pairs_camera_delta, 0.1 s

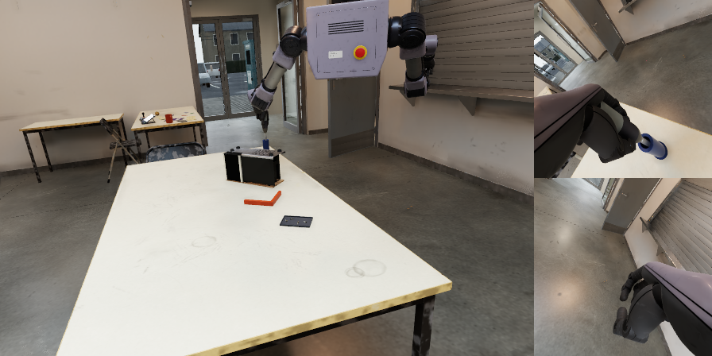R 840 -522 1853, 7 94 34, 32 -34 88, 3, tips 16 32 107, 22 56 107, 5 43 73, -11 40 65, -27 37 59. L -13 -327 2122, 8 94 33, -30 33 -89, 25, tips 15 -20 124, 22 -61 125, 5 -59 125, -12 -43 55, -28 -40 50. Base. Camera 591, -7 -94 -33

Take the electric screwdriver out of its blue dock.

R: position x=-5 y=+47 z=-14 rotation rx=-0.2 ry=-0.1 rz=+0.2 grip=-3 thumb thumb_x=+3 thumb_y=+21 thumb_z=-10 index index_x=-2 index_y=-18 index_z=-12 middle middle_x=+0 middle_y=+0 middle_z=-3 ring ring_x=+0 ring_y=+0 ring_z=-2 little little_x=+0 little_y=+0 little_z=-2 | L: position x=-1 y=-28 z=-9 rotation rx=-0.2 ry=+0.1 rz=-0.2 grip=-15 thumb thumb_x=+5 thumb_y=-38 thumb_z=-14 index index_x=-2 index_y=+23 index_z=-10 middle middle_x=+0 middle_y=+18 middle_z=-10 ring ring_x=+0 ring_y=+0 ring_z=+0 little little_x=+0 little_y=+1 little_z=+1
